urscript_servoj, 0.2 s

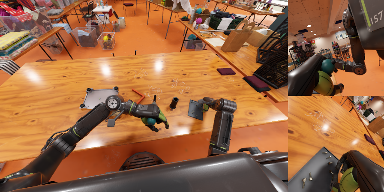R joints -1 14 33 109 16 -79 -4, 394 -468 15, 0 0 -100, 92 -40 0, 5, tips 18 33 106, 18 61 108, 7 44 74, -10 40 66, -21 39 59. L joints 35 22 -54 117 102 -58 -30, 230 -103 205, -46 -53 -72, 5 79 -61, 20, tips 15 -22 125, 15 -71 125, 6 -44 74, -9 -37 71, -22 -33 68. Torso joints 408. Base. Head -8 52. Camera 96 -11 610, 61 -8 -79, -14 -99 0
servoj([-0.0123, 0.2421, 0.5844, 1.9074, 0.2807, -1.3735, -0.0774]) # right
rq_move(243) # right
set_thumb([0.018, 0.033, 0.106]) # right
set_index([0.018, 0.061, 0.108]) # right
set_middle([0.007, 0.044, 0.074]) # right
set_ring([-0.010, 0.040, 0.066]) # right
set_little([-0.021, 0.039, 0.059]) # right
servoj([0.6061, 0.3862, -0.9431, 2.0402, 1.7736, -1.0141, -0.5314]) # left
rq_move(201) # left
set_thumb([0.015, -0.022, 0.125]) # left
set_index([0.015, -0.071, 0.125]) # left
set_middle([0.006, -0.044, 0.074]) # left
set_ring([-0.009, -0.037, 0.071]) # left
set_little([-0.022, -0.033, 0.068]) # left
set_torso([0.408])
set_base([0.000, 0.000, 0.0000])
set_head([-0.1358, 0.9037])

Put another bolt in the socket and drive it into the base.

servoj([-0.0184, 0.2225, 0.5747, 1.8856, 0.2580, -1.3360, -0.0686]) # right
set_ring([-0.010, 0.040, 0.065]) # right
servoj([0.6109, 0.3863, -0.9444, 2.0435, 1.7682, -1.0141, -0.5279]) # left
rq_move(203) # left
set_thumb([0.014, -0.023, 0.125]) # left
set_middle([0.006, -0.044, 0.072]) # left
set_ring([-0.010, -0.043, 0.060]) # left
set_little([-0.022, -0.040, 0.051]) # left
set_base([0.000, 0.000, 0.0002])
